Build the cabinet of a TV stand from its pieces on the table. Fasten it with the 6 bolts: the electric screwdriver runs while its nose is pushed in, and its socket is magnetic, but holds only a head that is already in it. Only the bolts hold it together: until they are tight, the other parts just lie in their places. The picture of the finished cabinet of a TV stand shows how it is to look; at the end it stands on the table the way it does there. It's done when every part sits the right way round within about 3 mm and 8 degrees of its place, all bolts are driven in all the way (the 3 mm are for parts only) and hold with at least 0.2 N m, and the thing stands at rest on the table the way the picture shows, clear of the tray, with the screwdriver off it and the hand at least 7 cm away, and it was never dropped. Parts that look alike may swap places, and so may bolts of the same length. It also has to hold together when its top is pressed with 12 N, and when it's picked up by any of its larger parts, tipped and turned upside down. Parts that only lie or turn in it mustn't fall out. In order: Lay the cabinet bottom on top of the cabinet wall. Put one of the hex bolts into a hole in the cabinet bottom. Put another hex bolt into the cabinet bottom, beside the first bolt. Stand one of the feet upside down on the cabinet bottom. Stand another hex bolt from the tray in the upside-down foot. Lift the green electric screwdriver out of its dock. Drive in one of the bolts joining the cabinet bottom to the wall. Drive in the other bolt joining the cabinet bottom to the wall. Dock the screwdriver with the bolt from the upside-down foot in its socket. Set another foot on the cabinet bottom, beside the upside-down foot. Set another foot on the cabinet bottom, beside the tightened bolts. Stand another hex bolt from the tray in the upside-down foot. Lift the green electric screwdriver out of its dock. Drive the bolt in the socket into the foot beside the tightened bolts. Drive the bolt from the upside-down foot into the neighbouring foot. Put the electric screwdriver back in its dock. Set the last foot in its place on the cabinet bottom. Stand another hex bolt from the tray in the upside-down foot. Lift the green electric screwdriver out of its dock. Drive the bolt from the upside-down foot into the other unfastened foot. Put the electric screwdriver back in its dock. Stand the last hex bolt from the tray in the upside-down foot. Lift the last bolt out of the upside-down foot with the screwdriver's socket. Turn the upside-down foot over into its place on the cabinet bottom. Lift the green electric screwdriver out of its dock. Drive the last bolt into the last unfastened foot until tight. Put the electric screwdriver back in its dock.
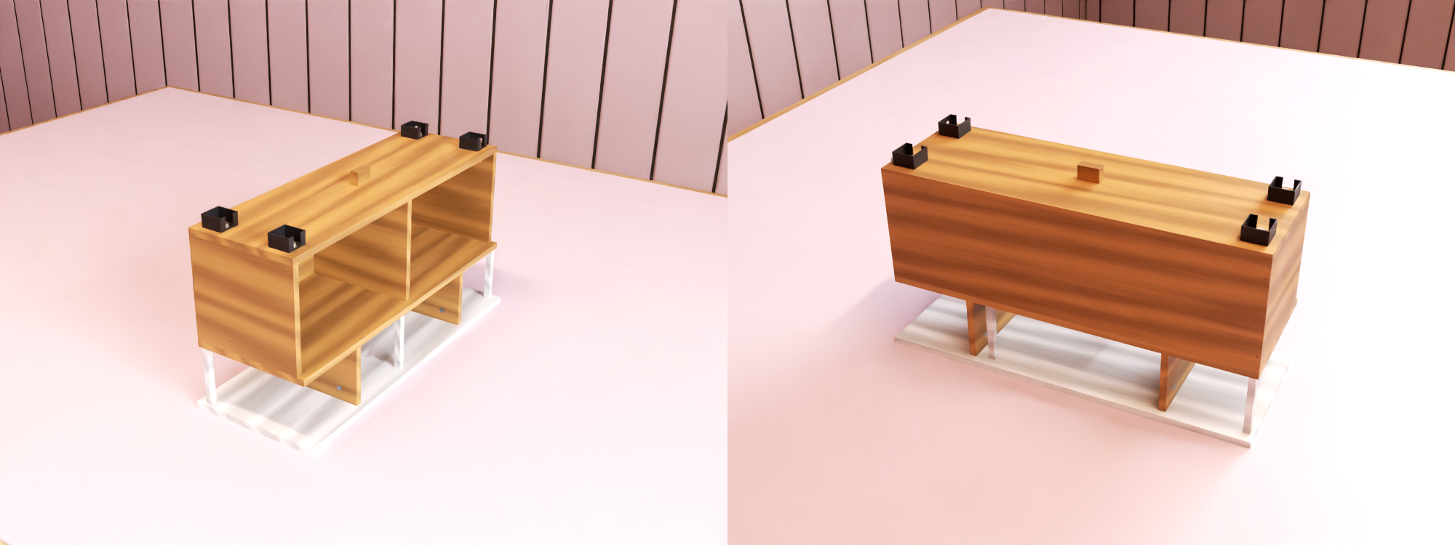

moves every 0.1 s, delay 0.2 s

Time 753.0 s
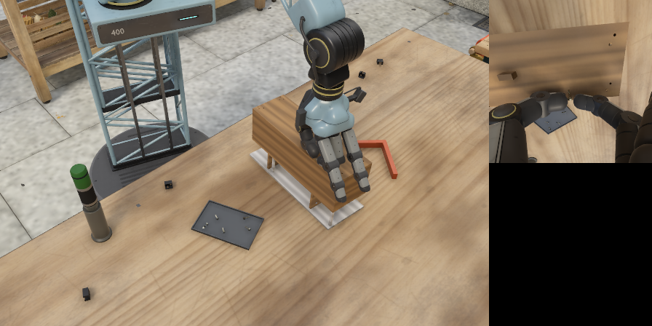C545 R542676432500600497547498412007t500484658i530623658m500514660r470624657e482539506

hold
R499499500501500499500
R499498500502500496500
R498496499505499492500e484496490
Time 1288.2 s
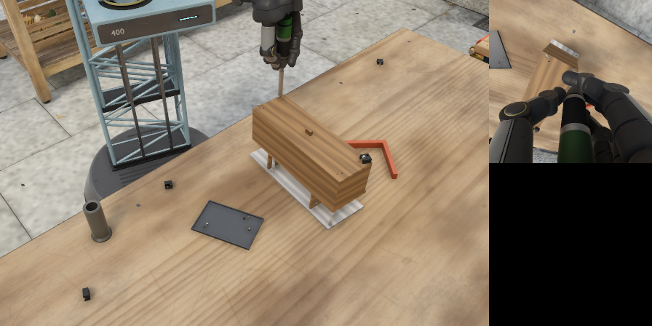C545 R522648490513599493545501589023t500481676i530496674m500528678r470500677e438503540

hold
hold
hold
hold
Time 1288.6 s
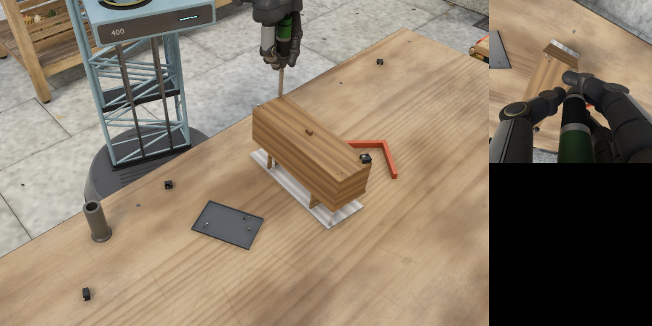C545 R522648490513599493545501589023t500481676i530496674m500528678r470500677e438503540

hold
hold
hold
hold
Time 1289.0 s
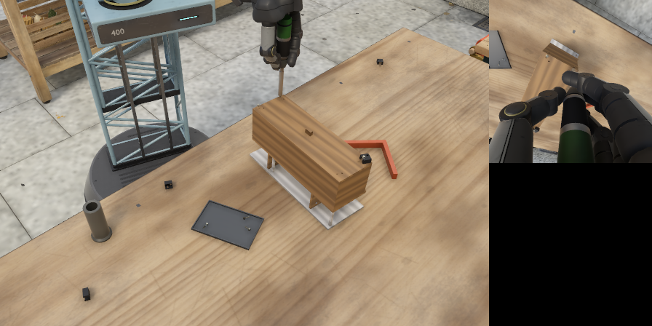C545 R522648490513599493545501589023t500481676i530496674m500528678r470500677e438503540

hold
hold
hold
hold
hold
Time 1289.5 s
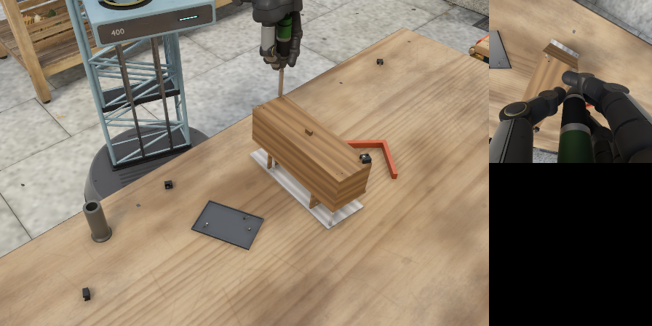C545 R522648490513599493545501589023t500481676i530496674m500528678r470500677e438503540

hold
hold
hold
hold
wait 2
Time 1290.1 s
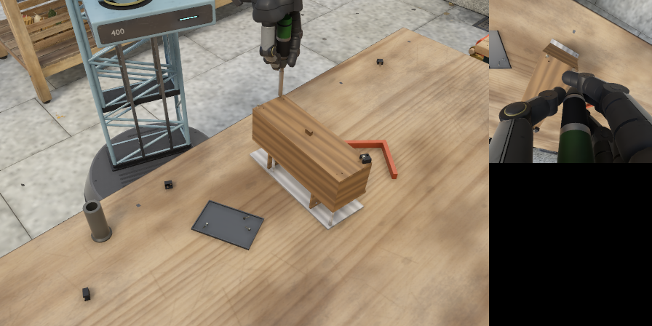C545 R522648490513599493545501589023t500481676i530496674m500528678r470500677e438503540

hold
hold
hold
hold
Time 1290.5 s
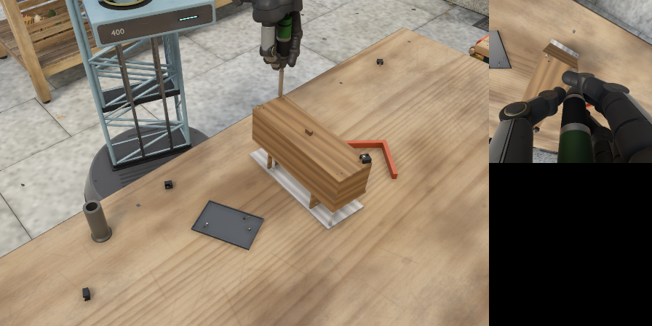C545 R522648490513599493545501589023t500481676i530496674m500528678r470500677e438503540

hold
hold
hold
hold
hold
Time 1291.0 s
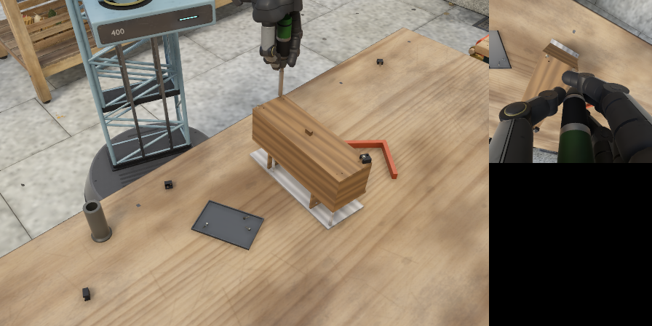C545 R522648490513599493545501589023t500481676i530496674m500528678r470500677e438503540

hold
hold
hold
hold
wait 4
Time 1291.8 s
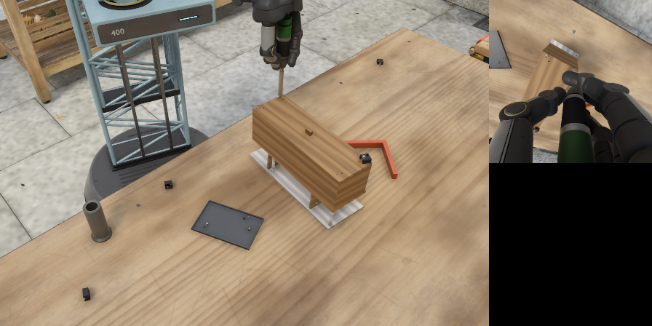C545 R522648490513599493545501589023t500481676i530496674m500528678r470500677e438503540

hold
hold
hold
hold
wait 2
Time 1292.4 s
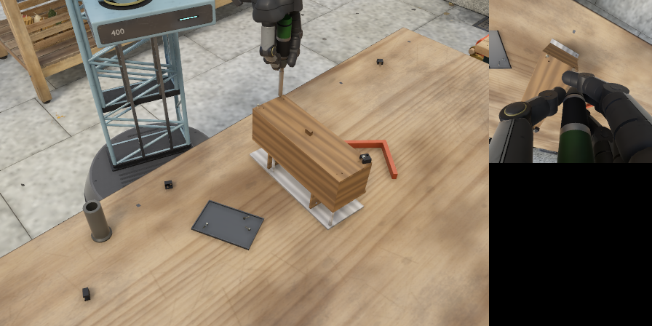C545 R522648490513599493545501589023t500481676i530496674m500528678r470500677e438503540

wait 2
R500501500
R500502500
R500503500
R500504500
hold
R499503500
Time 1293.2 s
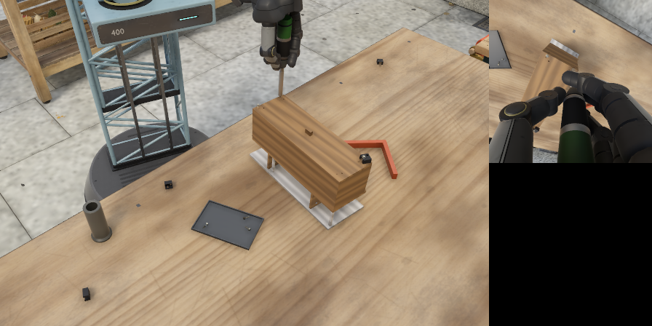C545 R522648490514599492545501589023t500481676i530496674m500528678r470500677e439504540

hold
R499503500
R500504500
hold
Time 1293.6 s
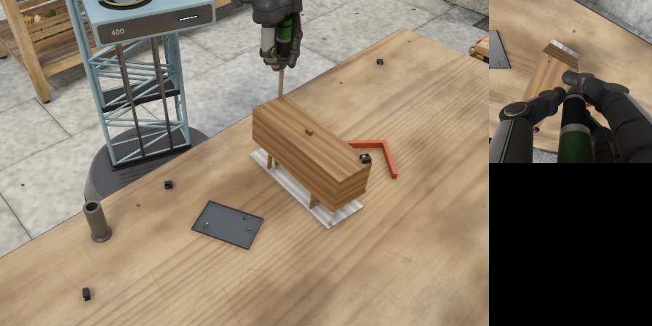C545 R522649489514599492545501589023t500482676i530496674m500528678r470500677e439504539

hold
R499503501
hold
hold
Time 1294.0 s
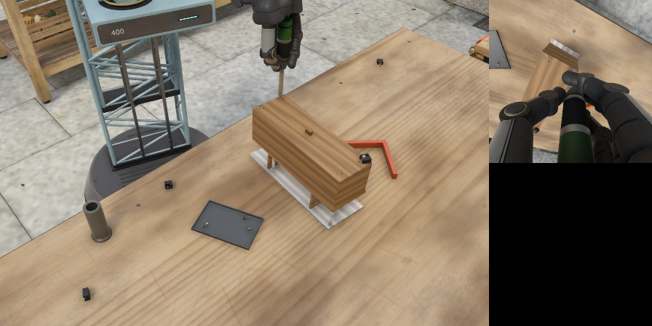C545 R522649489514599492545500589023t500482676i530496674m500528678r470500677e439504539

R500504500
hold
hold
hold
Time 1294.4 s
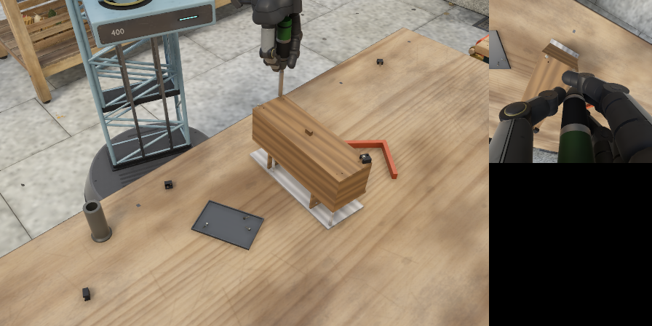C545 R522649490514599492545500589023t500482676i530496674m500528678r470500677e439504539

hold
R499504500
hold
hold
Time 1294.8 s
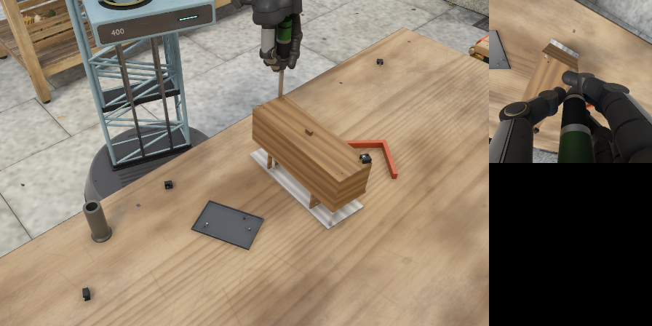C545 R522649490514599492545500589023t500482676i530496674m500528678r470500677e439504539

R500503500
hold
R500504500
hold
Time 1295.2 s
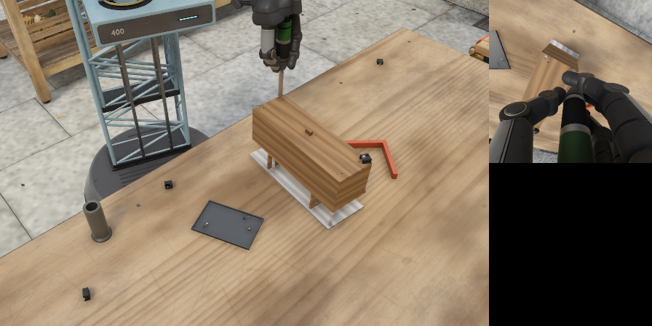C545 R522650490514599492545500589023t500482676i530496674m500528678r470500677e439504539

hold
hold
hold
hold
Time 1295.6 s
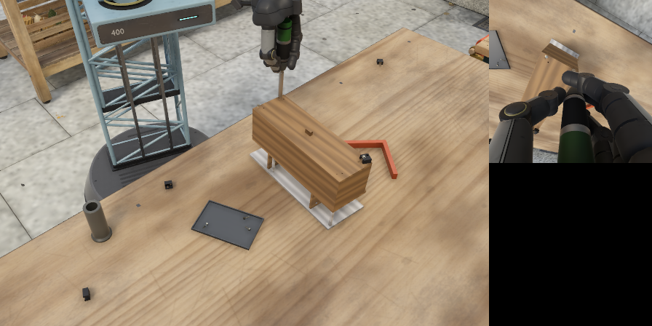C545 R522650490514599492545500589023t500482676i530496674m500528678r470500677e439504539

R500504500
hold
hold
hold
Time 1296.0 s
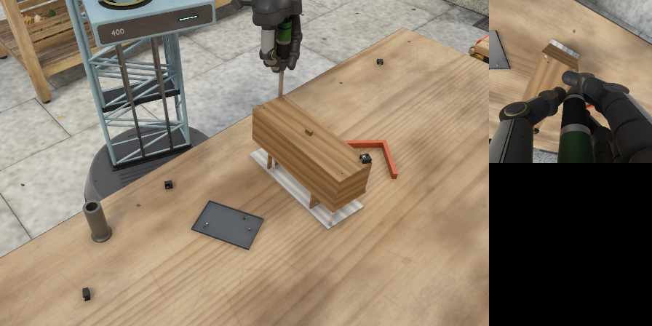C545 R522650490514599492545500589023t500482676i530496674m500528678r470500677e439504539

hold
R499504500
hold
hold
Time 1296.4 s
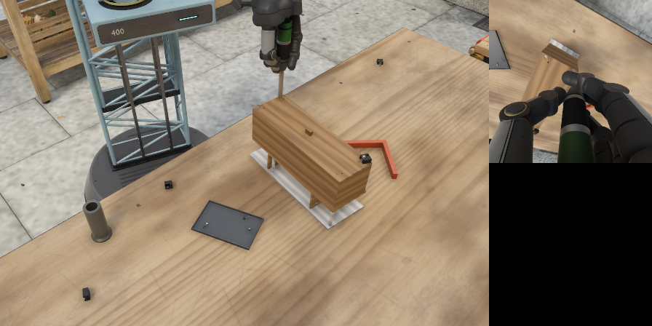C545 R522650490514599492545500589023t500482675i530496674m500528678r470500677e439504539

hold
hold
hold
hold
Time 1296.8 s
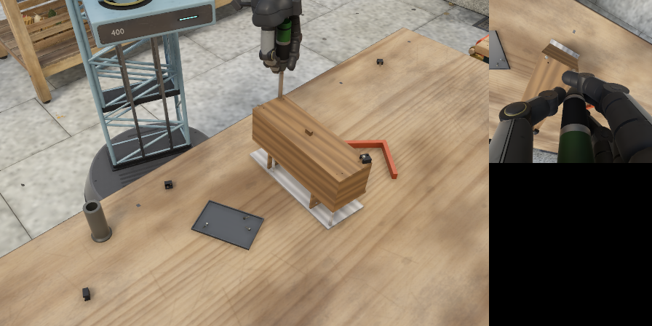C545 R522650490514599493545500589023t500482675i530496674m500528678r470500677e439504538

R500504500
R500503500r500497499
R500502500
R500503500
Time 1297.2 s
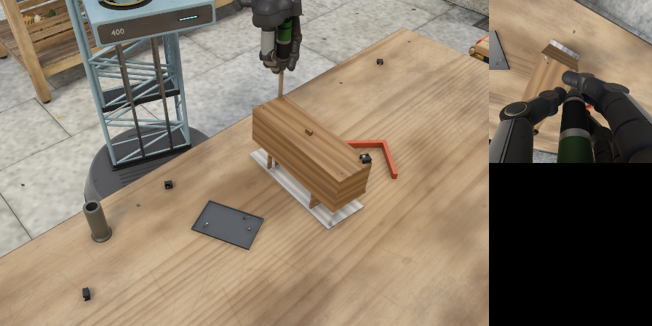C545 R522651490514599493545500589021t500482675i530496674m500526677r470501677e440504538

hold
hold
R500503499m500481494r500494498
Rm500482494r500491496
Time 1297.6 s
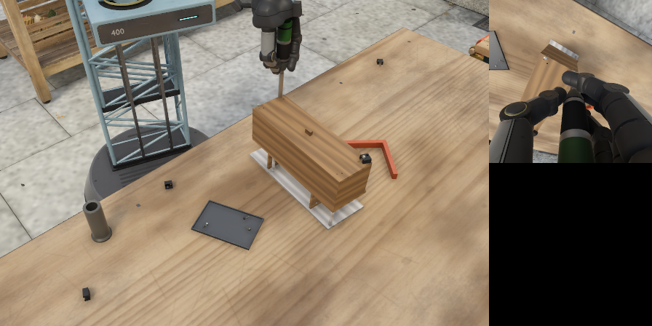C545 R522651490513599493545500589020t500482675i530496674m500525677r470503678e440504538

hold
R500502499m500481494
hold
hold
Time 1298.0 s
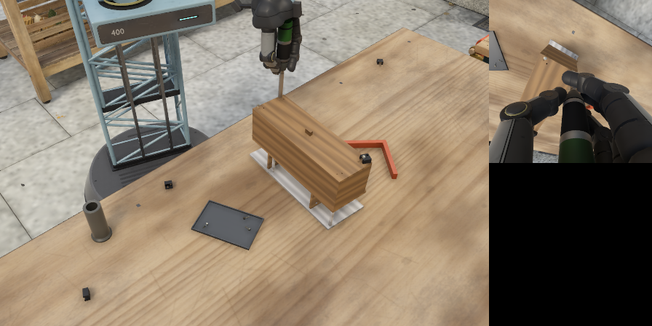C545 R522651490514599493545500589019t500483675i530496674m500525677r470502678e440504538

hold
Ri500499500e493502486
hold
hold
Rr500492496
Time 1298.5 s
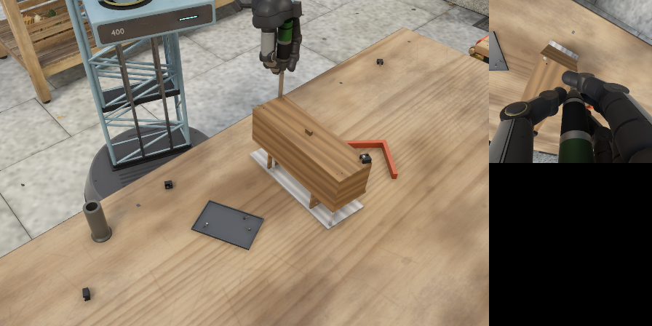C545 R522651490513599493545500589019t500483675i530496674m500525677r470502678e438505535

hold
hold
hold
hold
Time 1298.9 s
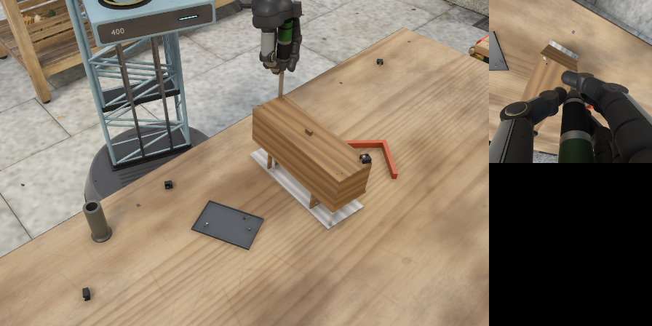C545 R522652490514599493545500589019t500483675i530495674m500526677r470502678e438505534

Rr500492496
hold
hold
hold
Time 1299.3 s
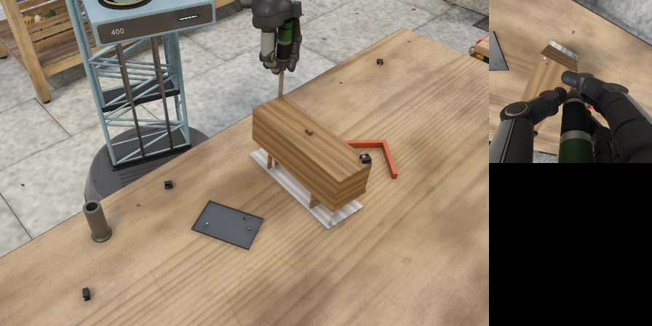C545 R522652490514599493545500589019t500483675i530495674m500526677r470502678e438505534

hold
hold
hold
hold
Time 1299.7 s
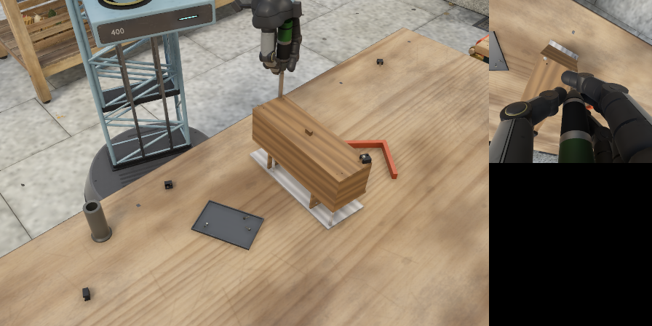C545 R522652490514599493545500589019t500483675i530495674m500526677r470502677e438505534

hold
hold
hold
hold
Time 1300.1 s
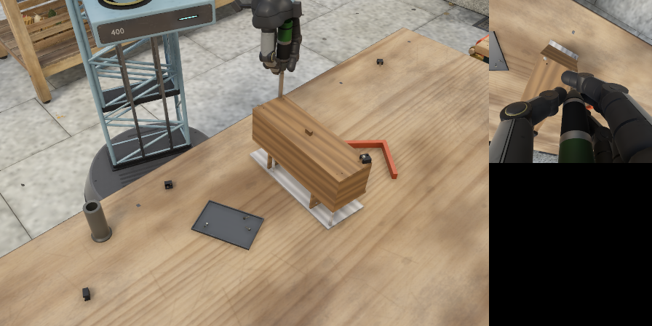C545 R522652490514599493545500589019t500483675i530495674m500526677r470501677e438505534

hold
hold
hold
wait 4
Rr500493497
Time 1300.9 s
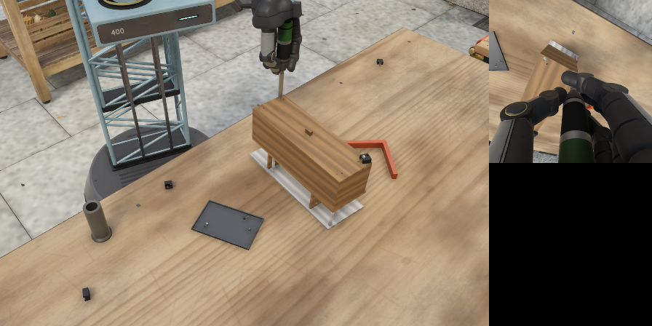C545 R522652490514599493545500589019t500483675i530495674m500526677r470501677e438505534

hold
hold
hold
hold
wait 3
